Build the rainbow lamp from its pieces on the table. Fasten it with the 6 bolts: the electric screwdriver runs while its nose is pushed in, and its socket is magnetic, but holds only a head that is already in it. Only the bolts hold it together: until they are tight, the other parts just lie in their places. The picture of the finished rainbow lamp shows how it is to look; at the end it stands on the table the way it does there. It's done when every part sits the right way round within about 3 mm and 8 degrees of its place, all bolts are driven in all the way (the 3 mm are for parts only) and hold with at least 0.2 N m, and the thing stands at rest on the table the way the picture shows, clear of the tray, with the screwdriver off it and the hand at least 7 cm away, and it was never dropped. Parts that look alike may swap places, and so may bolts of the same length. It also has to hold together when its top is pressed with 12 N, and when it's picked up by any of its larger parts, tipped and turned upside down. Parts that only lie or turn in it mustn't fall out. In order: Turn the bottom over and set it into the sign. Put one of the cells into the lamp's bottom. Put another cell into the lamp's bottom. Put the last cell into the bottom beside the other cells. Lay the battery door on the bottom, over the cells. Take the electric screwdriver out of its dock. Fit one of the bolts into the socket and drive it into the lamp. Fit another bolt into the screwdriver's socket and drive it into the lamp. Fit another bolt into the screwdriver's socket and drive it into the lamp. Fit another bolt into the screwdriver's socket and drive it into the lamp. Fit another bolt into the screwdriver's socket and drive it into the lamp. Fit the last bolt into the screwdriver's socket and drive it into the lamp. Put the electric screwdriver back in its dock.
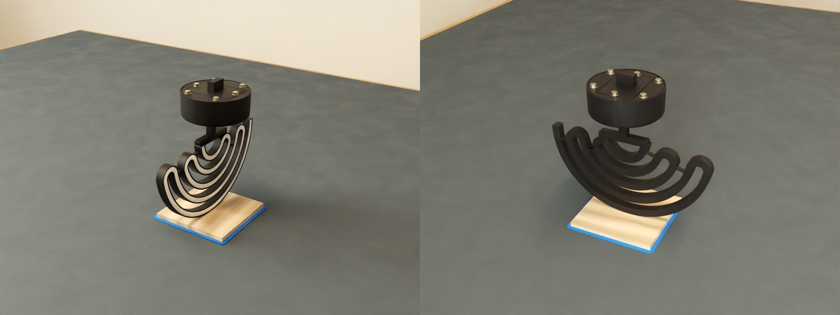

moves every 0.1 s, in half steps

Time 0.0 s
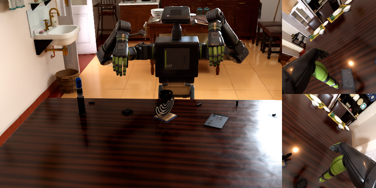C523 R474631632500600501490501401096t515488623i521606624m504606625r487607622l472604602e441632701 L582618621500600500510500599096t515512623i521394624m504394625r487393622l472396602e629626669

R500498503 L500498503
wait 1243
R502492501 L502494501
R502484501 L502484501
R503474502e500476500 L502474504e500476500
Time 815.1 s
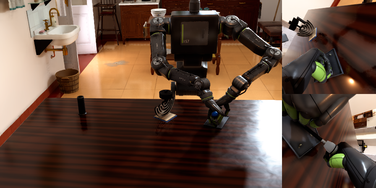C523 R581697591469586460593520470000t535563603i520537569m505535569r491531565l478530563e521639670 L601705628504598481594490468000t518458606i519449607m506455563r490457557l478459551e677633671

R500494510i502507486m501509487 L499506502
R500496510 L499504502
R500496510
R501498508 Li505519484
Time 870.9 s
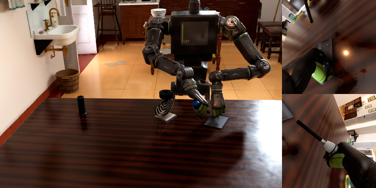C523 R557674570470587460588509454000t535563603i520537570m505535569r491531565l478530563e509620662 L593706637504599513507487599000t518462606i519444606m506457573r490460564l479461558e667653680

L499502504501500498500i500501500m500500497r500500497
Lm500500497r500500497l500500498
Li500501500m500500497l500500498
Lt500499499m500500497r500499498l500500498
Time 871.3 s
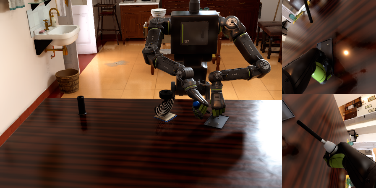C523 R557674570470587460588509454000t535563603i520537570m505535569r491531565l478530563e509620662 L593706637504599513507487599000t518461605i519445606m506457569r490460561l479460556e666653680

Li500501500m500499498r500499498l500499498
Lt500499500m500499498
Lr500499499
Rm500509487
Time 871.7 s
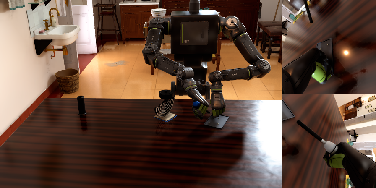C523 R557674570470587460588509454000t535563603i520537570m505535569r491531565l478530563e509620662 L593706637504599513507487599000t518460605i519446606m506456566r490458559l479459554e666653680

Lt500499500
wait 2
Li500501501
hold
Li500501500
Lt500498499i500501500
hold
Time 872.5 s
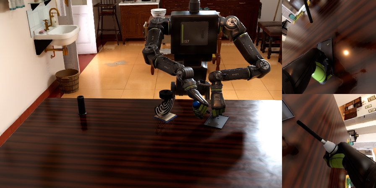C523 R557674570470587460588509454000t535563603i520537570m505535569r491531565l478530563e509620662 L593706637504599513507487599000t518460605i519446606m506456566r490458559l479459554e666653680

Rm501510487
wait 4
Rm500509487
L500500503
L500496503
L500490503
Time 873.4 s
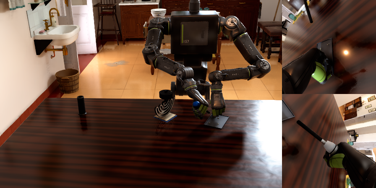C523 R557674570470587460588509454000t535563603i520537570m506535569r491531565l478530563e509620662 L594706637504599513507486599000t518459605i519446607m506456566r490458559l479459554e666653680

L500486503i500501500
Rm499509487 L499486502500506500500t500499500i500502500
Rr498511491 L499498502500500500500
hold
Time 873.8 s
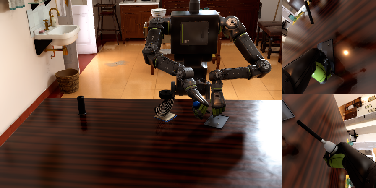C523 R557674570470587460588509454000t535563603i520537570m505535569r491531565l478530563e509620662 L594705637504599514508486599000t518459605i519447607m506456566r490458559l479459554e667652680

Lt500498499
Li500502499
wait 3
L499496502500502500500
Rm500509487 L498494499499514502500
Ri502507486r499511491 L500494497499526502500
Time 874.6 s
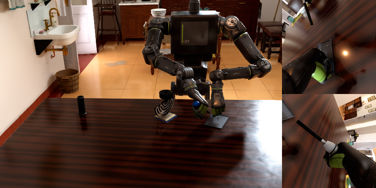C523 R557674570470587460588509454000t535563603i520537570m505535569r491531565l478530563e509620662 L593704636505599513515487598000t517459605i519447607m506456566r490458559l479459554e667652680

L498494496499532502500
L498492496498532503500
L498494496498534503500
L498496496498536503500
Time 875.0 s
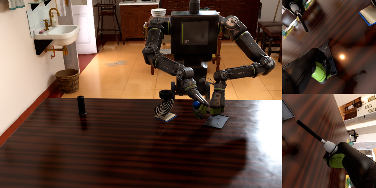C523 R557674570470587460588509454000t535563603i520537570m505535569r491531565l478530563e509620662 L593704635506599510540488591000t517459605i519447607m506456566r490458559l479459554e672648679

L499498494498536503500
L501498496498536503500
Rm501509487 L499496494498536503500
Ri501507486 L499498494498536503500e512474486
